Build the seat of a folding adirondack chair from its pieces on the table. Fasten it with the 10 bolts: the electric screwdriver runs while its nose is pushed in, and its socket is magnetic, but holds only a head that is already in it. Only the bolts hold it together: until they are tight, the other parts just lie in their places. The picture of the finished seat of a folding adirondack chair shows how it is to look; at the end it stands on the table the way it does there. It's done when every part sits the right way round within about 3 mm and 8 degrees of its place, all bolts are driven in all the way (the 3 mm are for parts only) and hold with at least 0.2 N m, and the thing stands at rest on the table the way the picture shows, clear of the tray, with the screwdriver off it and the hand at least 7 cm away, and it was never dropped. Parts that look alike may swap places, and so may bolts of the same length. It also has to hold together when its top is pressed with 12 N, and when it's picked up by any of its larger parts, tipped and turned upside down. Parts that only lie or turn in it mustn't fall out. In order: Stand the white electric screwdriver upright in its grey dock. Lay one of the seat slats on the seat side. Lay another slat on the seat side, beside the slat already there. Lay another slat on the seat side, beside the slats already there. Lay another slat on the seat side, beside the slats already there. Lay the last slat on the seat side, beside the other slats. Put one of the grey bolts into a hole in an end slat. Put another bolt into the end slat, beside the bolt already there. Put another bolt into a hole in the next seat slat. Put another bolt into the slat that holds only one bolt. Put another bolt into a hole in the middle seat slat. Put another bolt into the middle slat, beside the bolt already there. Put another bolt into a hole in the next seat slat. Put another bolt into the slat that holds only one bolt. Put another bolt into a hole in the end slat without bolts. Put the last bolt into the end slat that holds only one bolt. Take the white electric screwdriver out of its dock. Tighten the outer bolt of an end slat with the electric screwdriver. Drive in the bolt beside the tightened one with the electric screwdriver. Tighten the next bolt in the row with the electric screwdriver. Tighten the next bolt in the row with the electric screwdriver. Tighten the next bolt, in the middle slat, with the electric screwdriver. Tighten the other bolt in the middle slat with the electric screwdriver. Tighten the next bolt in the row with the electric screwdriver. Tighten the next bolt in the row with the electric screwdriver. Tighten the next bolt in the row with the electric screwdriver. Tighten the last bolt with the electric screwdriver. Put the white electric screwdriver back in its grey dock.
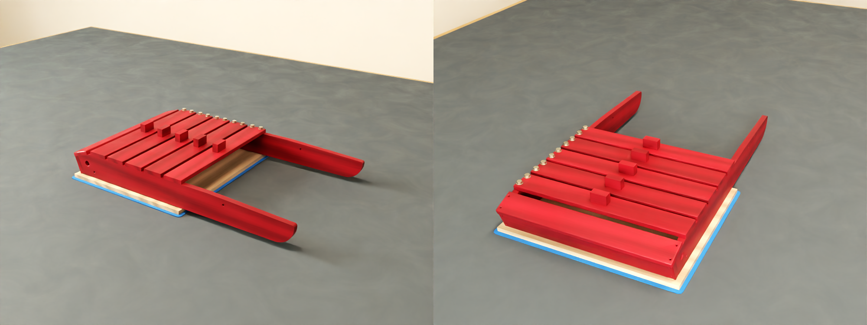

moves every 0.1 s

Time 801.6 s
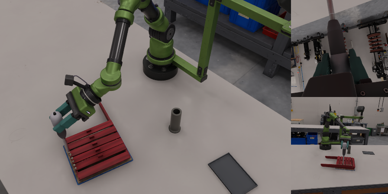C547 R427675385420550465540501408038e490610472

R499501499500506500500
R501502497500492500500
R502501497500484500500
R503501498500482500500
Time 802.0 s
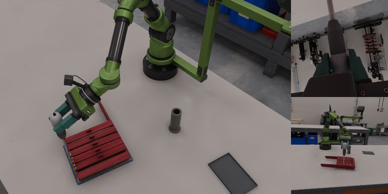C547 R428675384425550456551501414038e490609473

R503502500500494500500
R502501502500508500500
R501501502500511499500
hold
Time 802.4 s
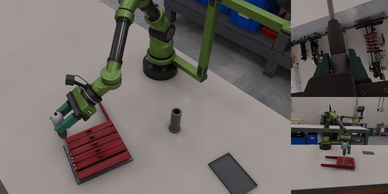C547 R428675385423550460546500411038e490609473

R499503501
R500504501501500500500
R500505501
R500505501
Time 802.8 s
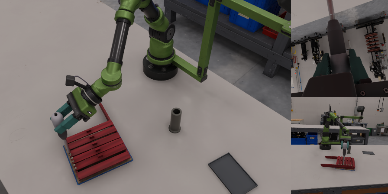C547 R428676385423549460546500411038e490610473

R500505501
R500506501
hold
R499505501
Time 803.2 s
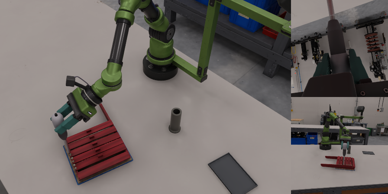C547 R428676385423549460546500411038e490610473

R499505501
hold
hold
R499506501
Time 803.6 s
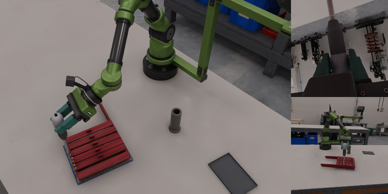C547 R428676384423549460546500411038e490610473

hold
hold
hold
hold
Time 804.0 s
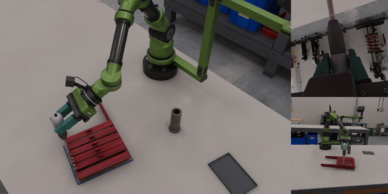C547 R428677385423550461545500411038e490610472

hold
R500505500
hold
hold
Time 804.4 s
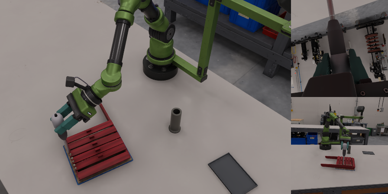C547 R428677385423550461545501411038e490610472

hold
R499505500
hold
hold
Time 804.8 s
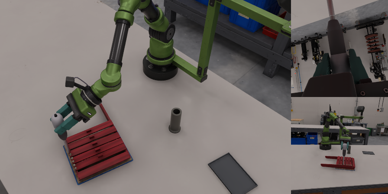C547 R428677385423550461545500411038e490610472

hold
R500505500
hold
hold
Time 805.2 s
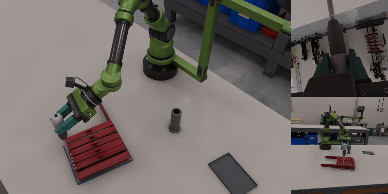C547 R428677385423550461545501411038e490610472

R499505500
hold
R500505500
hold
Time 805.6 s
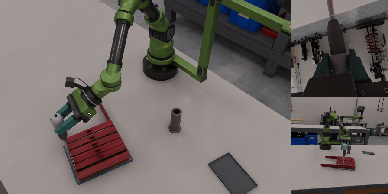C547 R428677385423550461545501411038e490610472

hold
hold
R500505500
hold
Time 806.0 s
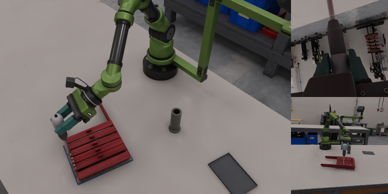C547 R428678385423550461545501411038e490610472

hold
hold
hold
hold
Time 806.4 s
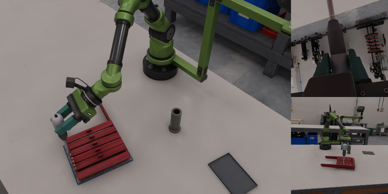C547 R428678385423550461545501411038e490610472

hold
hold
hold
hold
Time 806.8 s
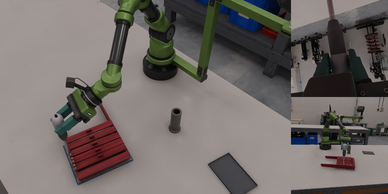C547 R428678385423550461545501411038e490610472

hold
hold
hold
hold
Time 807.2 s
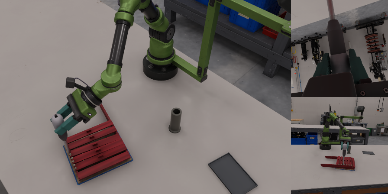C547 R428678385423550460546501411038e490610472

hold
hold
hold
hold
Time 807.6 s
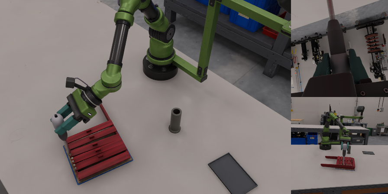C547 R428678385423550461545501411038e490610472

hold
hold
hold
hold
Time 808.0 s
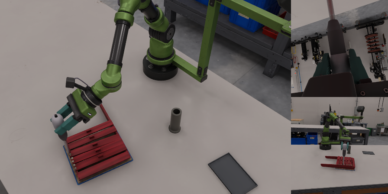C547 R428678385423550461545501411038e490610472

R500504500500499500500
R500502500500496500500
R500497500
R500488501499501500500
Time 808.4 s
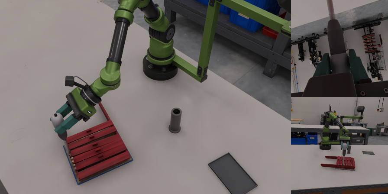C547 R428677385424550458548500412038e490609473

R500484502499504501500
R500486501
hold
hold
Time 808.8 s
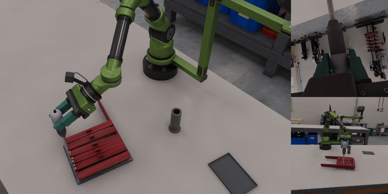C547 R428673385422549460545500411038e491609474

hold
hold
hold
hold
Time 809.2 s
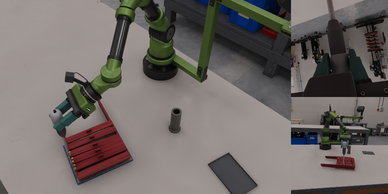C547 R428673385422549460545500411038e491609474

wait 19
R500499501
R501497503
R501496505500500499500
hold
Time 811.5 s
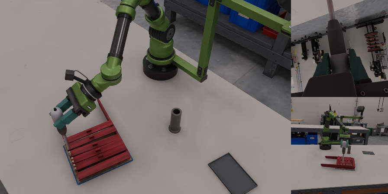C547 R428672387423549460545499411038e492608475

hold
hold
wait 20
R501500498
R502501494
